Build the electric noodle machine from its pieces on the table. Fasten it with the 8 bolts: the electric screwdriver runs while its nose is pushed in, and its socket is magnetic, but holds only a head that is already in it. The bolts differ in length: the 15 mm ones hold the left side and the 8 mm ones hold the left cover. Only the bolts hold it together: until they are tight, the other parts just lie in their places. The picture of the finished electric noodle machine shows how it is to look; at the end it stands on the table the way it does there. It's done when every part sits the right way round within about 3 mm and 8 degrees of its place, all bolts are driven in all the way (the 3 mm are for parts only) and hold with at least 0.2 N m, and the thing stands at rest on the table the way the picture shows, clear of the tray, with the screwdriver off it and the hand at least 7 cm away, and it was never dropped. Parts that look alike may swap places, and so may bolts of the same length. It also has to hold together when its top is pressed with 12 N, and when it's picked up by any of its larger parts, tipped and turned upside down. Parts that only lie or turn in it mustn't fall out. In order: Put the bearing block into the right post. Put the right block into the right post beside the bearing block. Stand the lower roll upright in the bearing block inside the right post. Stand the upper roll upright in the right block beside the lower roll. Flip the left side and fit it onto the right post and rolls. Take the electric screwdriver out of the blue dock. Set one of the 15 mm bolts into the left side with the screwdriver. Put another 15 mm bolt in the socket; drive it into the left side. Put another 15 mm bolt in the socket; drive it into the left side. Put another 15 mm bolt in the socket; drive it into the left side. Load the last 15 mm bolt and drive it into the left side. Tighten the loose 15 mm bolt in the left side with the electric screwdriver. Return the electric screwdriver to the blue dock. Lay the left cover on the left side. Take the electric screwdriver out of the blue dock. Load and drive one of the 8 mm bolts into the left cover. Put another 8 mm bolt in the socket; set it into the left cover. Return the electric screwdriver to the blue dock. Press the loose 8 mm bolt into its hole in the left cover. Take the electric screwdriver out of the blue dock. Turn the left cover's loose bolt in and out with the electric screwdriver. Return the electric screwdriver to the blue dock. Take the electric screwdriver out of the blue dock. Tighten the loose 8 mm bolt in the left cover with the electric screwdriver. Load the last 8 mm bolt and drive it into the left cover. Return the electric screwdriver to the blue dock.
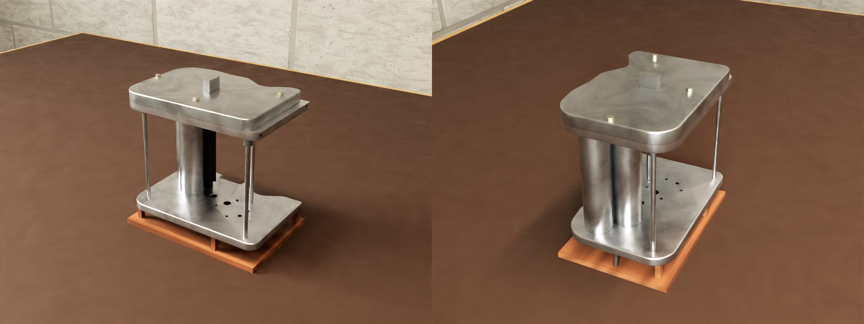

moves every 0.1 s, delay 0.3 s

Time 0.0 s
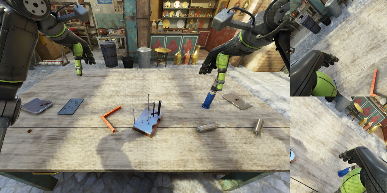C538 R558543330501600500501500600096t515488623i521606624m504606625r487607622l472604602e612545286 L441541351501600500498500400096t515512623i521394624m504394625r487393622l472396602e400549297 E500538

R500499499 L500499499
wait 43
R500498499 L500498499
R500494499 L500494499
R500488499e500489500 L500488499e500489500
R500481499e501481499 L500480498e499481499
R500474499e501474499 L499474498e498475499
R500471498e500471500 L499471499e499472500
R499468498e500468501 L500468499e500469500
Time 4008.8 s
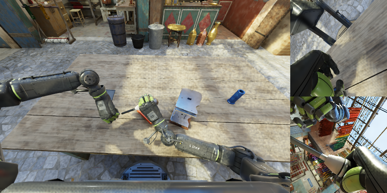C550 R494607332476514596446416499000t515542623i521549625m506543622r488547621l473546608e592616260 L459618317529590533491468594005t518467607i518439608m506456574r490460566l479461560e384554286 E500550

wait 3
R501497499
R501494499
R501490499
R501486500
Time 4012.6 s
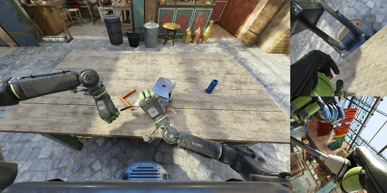C550 R493597335476514596446416498000t515542623i521549625m506543622r488547621l473546608e592613264 L458616319529590533490468594005t518467607i518439608m506456574r490460566l479461560e383552289 E500550

hold
hold
hold
hold
hold
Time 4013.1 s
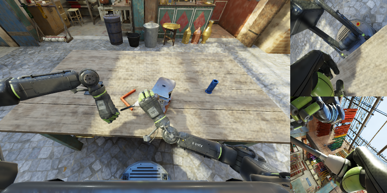C550 R497597336475514596446416498000t515542623i521549625m506543622r488547621l473546608e596614265 L461617320529590534490468594005t518467607i518439608m506456574r490460566l479461560e386552289 E500550

hold
hold
hold
hold
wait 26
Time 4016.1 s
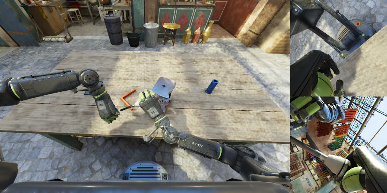C550 R497597336475514596446416498000t515542623i521549625m506543622r488547621l473546608e596614265 L461617320529590534490468594005t518467607i518439608m506456574r490460566l479461560e386552289 E500550

hold
hold
hold
hold
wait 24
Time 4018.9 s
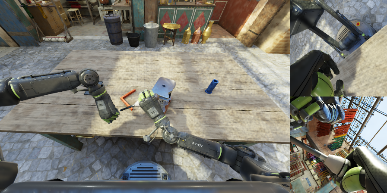C550 R497597336475514596446416498000t515542623i521549625m506543622r488547621l473546608e596614265 L461617320529590534490468594005t518467607i518439608m506456574r490460566l479461560e386552289 E500550

hold
hold
hold
hold
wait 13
